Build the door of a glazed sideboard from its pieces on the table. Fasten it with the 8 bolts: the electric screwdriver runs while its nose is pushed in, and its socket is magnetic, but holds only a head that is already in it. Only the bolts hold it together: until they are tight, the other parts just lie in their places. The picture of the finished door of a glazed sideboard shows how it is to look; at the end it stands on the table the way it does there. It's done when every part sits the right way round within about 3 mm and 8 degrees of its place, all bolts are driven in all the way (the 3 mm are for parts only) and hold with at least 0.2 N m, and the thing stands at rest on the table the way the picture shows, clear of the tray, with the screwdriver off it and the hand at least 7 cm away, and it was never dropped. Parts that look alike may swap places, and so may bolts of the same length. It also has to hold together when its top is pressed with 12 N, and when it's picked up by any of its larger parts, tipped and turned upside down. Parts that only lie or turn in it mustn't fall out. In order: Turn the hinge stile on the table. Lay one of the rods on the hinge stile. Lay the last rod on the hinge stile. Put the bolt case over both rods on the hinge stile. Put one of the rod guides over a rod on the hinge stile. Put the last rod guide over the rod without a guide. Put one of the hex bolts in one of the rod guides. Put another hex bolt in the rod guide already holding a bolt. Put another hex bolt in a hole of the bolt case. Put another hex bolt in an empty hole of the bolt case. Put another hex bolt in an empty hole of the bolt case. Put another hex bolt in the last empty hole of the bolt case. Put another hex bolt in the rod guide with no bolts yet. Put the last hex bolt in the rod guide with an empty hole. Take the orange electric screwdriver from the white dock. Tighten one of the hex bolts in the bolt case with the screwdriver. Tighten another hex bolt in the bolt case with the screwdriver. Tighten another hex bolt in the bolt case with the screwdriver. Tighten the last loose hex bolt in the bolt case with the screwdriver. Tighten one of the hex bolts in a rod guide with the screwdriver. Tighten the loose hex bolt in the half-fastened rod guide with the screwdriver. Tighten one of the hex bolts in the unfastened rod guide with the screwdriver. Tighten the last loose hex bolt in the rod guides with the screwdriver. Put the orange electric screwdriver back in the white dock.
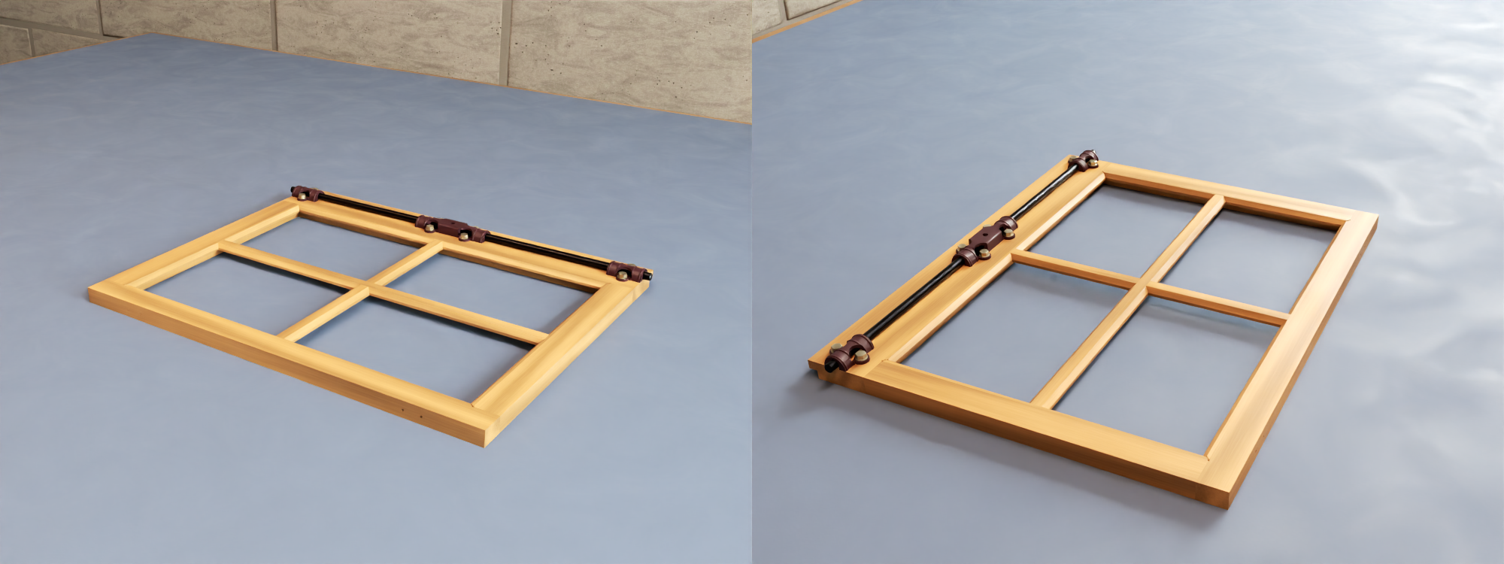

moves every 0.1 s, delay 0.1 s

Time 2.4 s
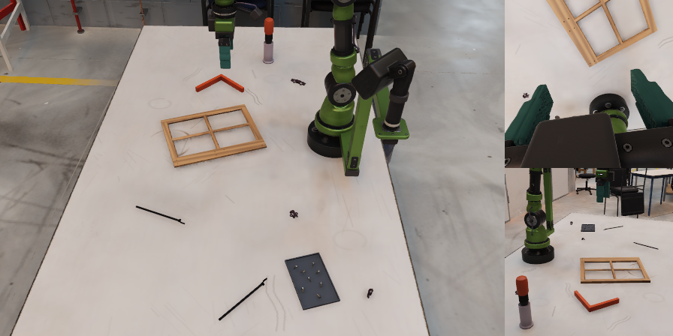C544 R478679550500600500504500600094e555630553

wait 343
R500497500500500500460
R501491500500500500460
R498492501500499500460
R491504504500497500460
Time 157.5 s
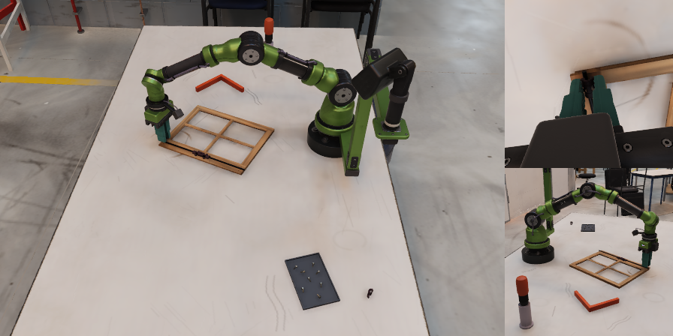C544 R422755551500600501546499589014e495670548

R500506497
R499505499
R500504499499499500500
R500504500
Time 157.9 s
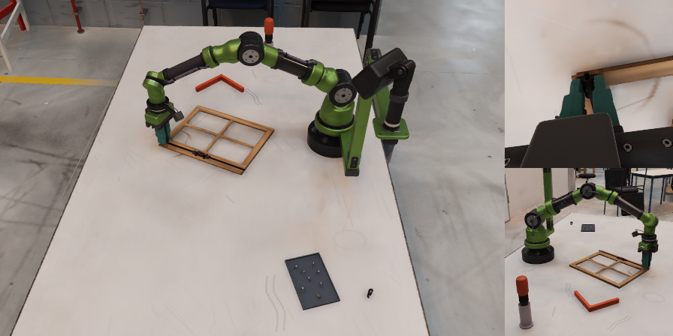C544 R422757550500600500546500589014e495670548

R500503500500500500500
hold
hold
hold
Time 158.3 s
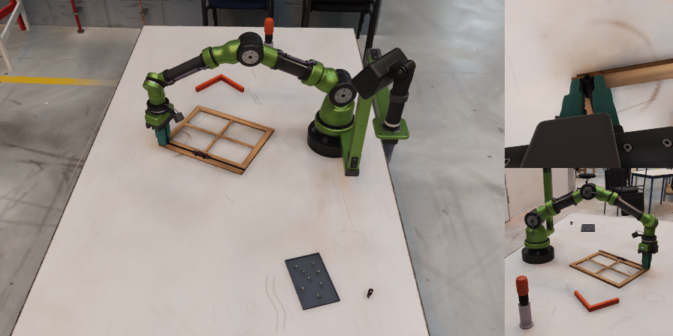C544 R422758550500600499546501589014e494671548

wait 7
R500501500500500500514
R500501500500500500506
hold
hold
hold
hold
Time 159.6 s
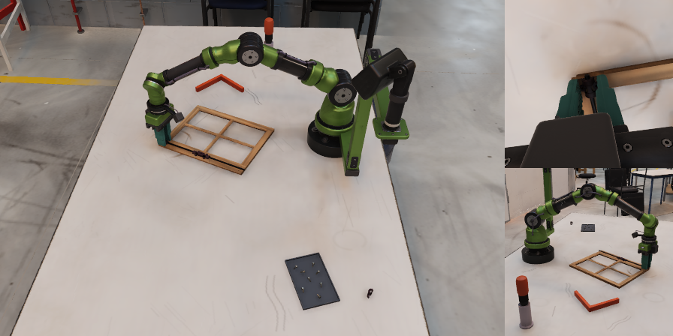C544 R422758550500600500546501589021e494671548

hold
R500498500
R500493500500500500510
R500488500
R499485500
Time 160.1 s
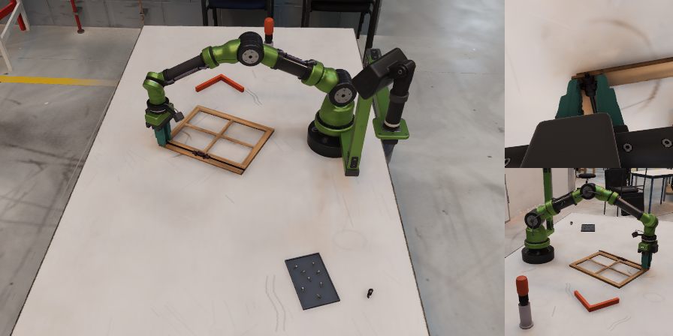C544 R422756550500600500546501589022e495669548

R499486500
R500489500
R500494500
hold
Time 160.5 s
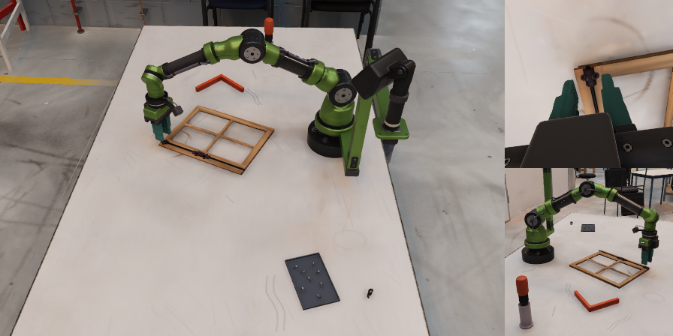C544 R422751550500600500546501589031e496668548

hold
hold
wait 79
R501496500500500500505
R501488500
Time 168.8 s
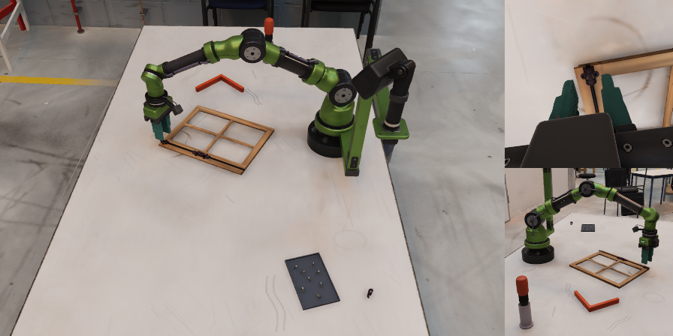C544 R422750550500600500546501589031e496667548

R506482495500497500500
R516479485500493500497
R525482474500489500500
R531488467500486500500
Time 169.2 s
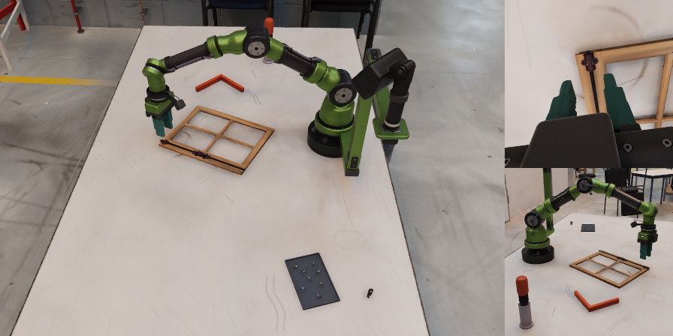C544 R427743546499600499540501592036e502659546

R535492465499484500507
R537493464499482500500
R537494463499481500500
R537496462499480500500
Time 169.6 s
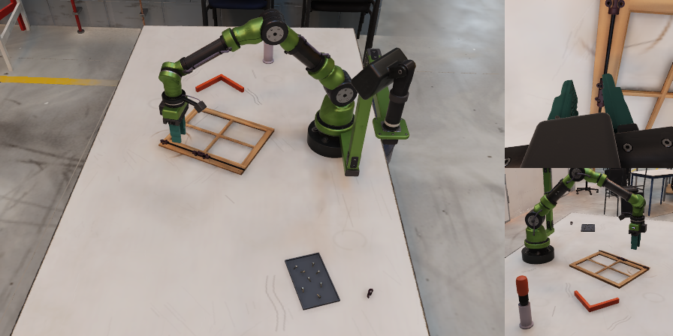C544 R442739530499600498515502599033e514648542

R537497463499480500500
R537498464499479500500
R537499464499477501500
R537500464498476501500
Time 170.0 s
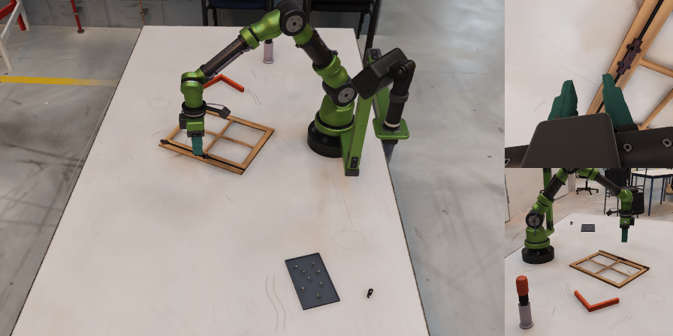C544 R458738514499600497484503599033e524641539

R537499463497476501500
R536498463497476501500
R536498462497475501500
R536499462496474501500
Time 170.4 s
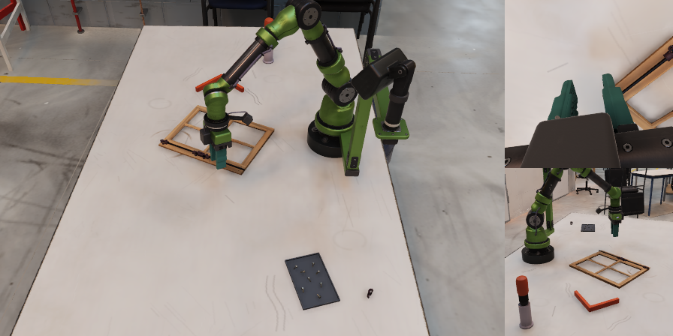C544 R474737498498600492449506586033e531638538

R536499462495474501500
R537499462495473501500
R537500463495473501500
R537500464494473501500
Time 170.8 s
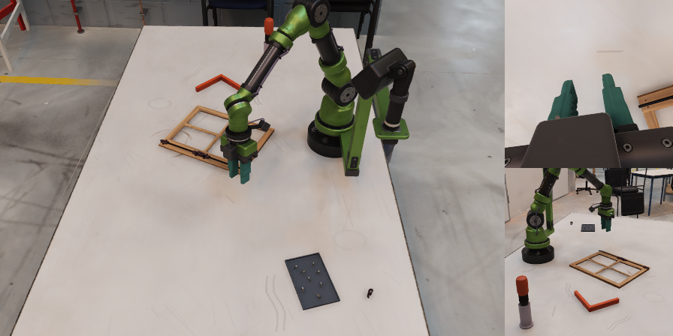C544 R491737482501599485419509558033e534637537

R537500464493473501500
R537501463493474501500
R538502462492474500500
R539503462492474500500
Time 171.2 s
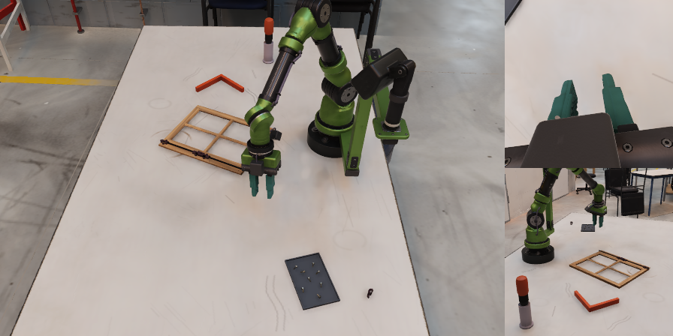C544 R507738466507597477403511521033e534638534

R539504462491475501500
R539505461491476500500
R538505461491477499500
R537505461491477499500
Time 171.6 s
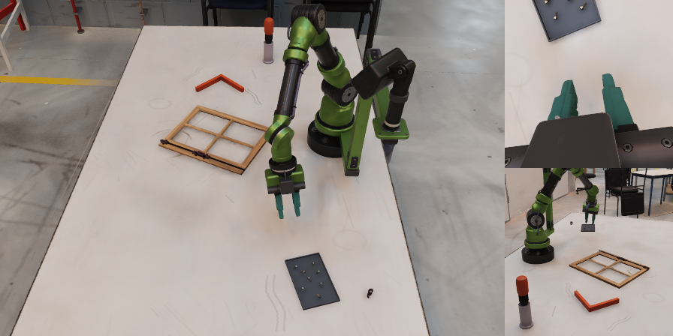C544 R524739449517594469402511482033e529642527

R537504461491478500500
R537504462491480499500
R538504463491481499500
R538505462491482499500
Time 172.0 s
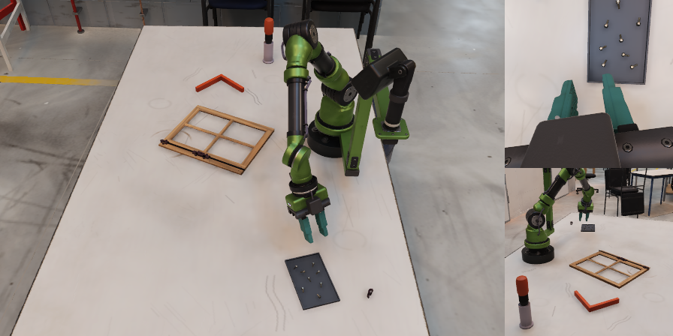C544 R540741432528589465414508450033e525650517

R538506461492484498500
R538508464493486498500
R534509469493488498500
R526510475494491499500
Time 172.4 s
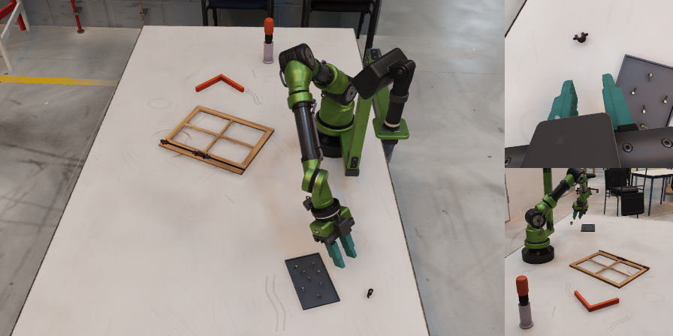C544 R557744416539584463428503431033e524661504

R516512483496494499500
R508512491498496499500
R503509497
hold
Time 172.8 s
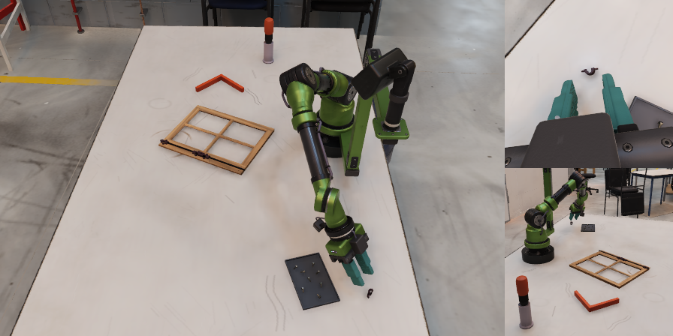C544 R563749410544582463435500424033e524667499

hold
hold
hold
R500500500
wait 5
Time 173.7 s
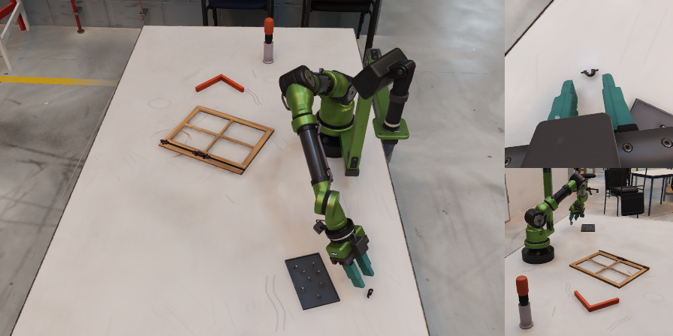C544 R563750410544582462434500425033e524667499

R500503499500500500489
R502509498
R503514497
R503514497
R503512497
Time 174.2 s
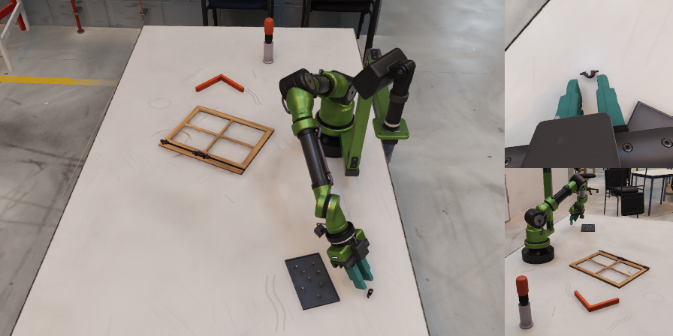C544 R564754409544582462434501425022e524670497

R503510497
R502507498
R501503499
R500501500500501501489
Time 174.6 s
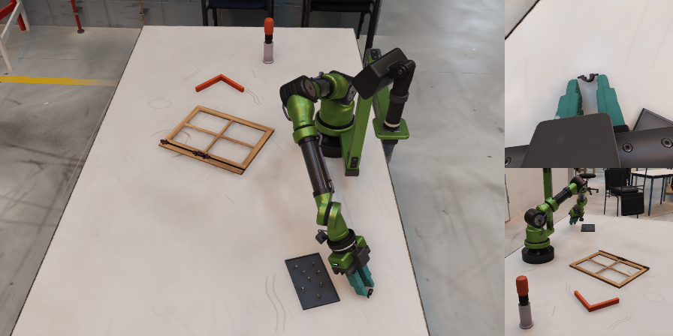C544 R565758408544582462434500425022e525672495

hold
R500500500500500500500
hold
hold
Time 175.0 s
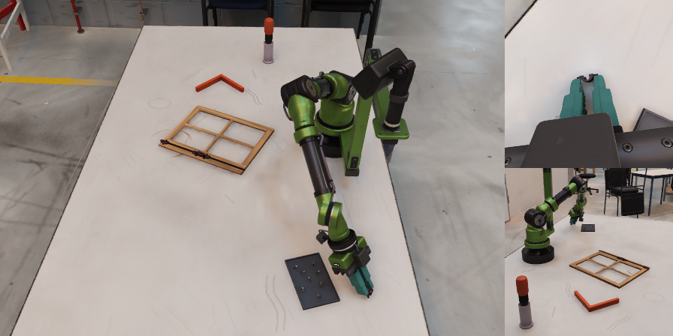C544 R565758408543582462434500425014e525672495

hold
hold
hold
hold
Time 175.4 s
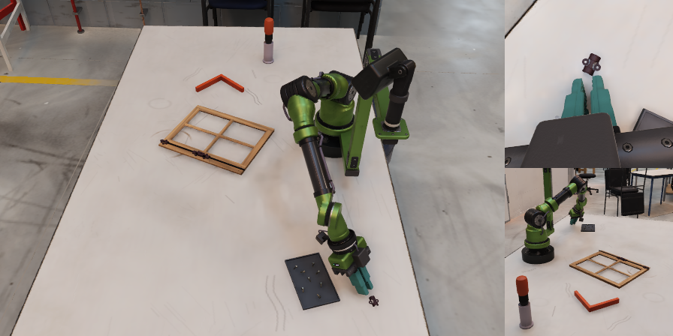C544 R565758408543582462434500425011e525672495

hold
hold
hold
R500500500500500500522
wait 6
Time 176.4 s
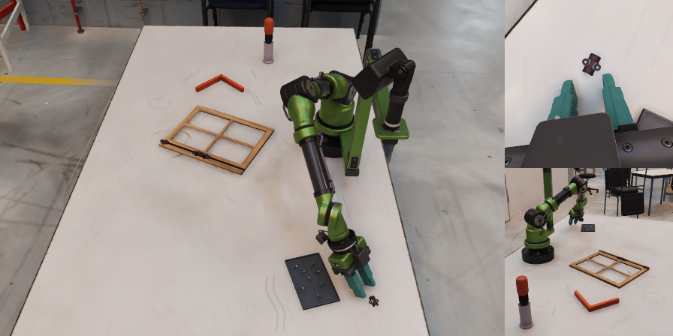C544 R565758408543582462434500425033e525672495

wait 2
R499497501
R498493502
R497489503
R496485503
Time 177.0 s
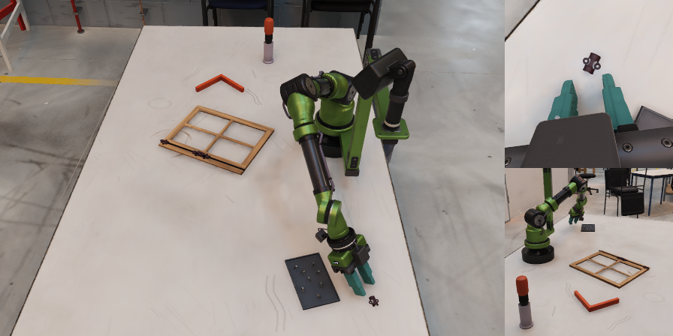C544 R564755409543582462434500425033e525670497

R496486503
R497489503
R498494502
hold
